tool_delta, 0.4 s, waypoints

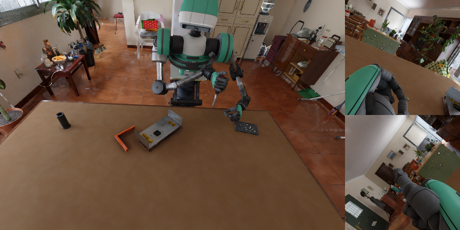R 332 389 684, 82 -8 -56, -57 -9 -82, 0, tips 67 94 79, 22 39 72, 5 33 61, -11 32 61, -28 42 71. L 373 645 725, -94 29 -18, -11 25 96, 0, tips 18 -39 106, 19 -52 108, 6 -44 70, -10 -40 63, -21 -39 57. Base. Camera 1515, 5 68 74, 100 -7 0

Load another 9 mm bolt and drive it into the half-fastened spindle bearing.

R501500501500499500500t497501500i500500496m500502496r500501497l500501499 L526495540523526489500t500499500i500501499m500500500r500500499l500500500 B500500500
